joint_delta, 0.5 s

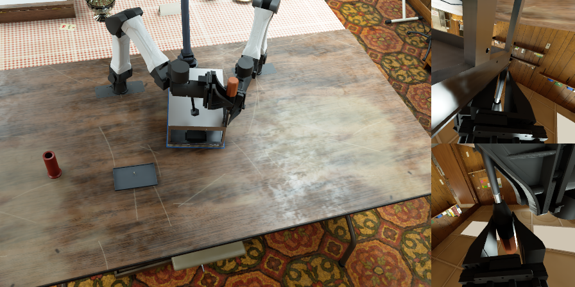R joints 27 8 114 -31 45 -1, 443 28 1008, 31 95 0, -95 31 -2, 36. L joints 34 2 139 -46 87 0, 442 30 903, 79 -60 -11, 60 80 -1, 17. Camera 1401 -410 2071, -58 25 -78, 29 95 9

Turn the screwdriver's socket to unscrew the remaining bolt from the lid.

R500500500500500499490 L426520479503289476501
